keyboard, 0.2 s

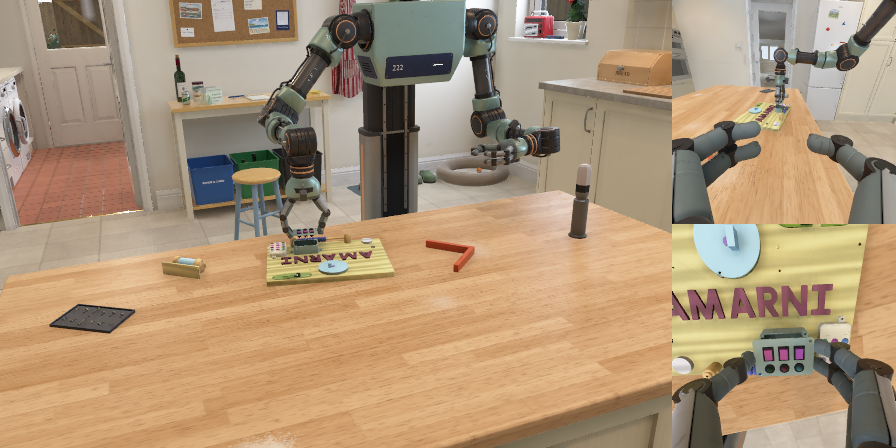R -101 542 1463, -1 100 0, -99 -1 -11, 61, tips 0 -39 145, 12 39 147, -12 39 147. L 391 410 1662, -94 9 -33, -33 0 94, 44, tips 0 31 130, 12 -30 131, -12 -30 131. Base. Camera 617, -1 34 94, 100 4 0

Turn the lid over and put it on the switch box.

R> a1 f10 l1 x15
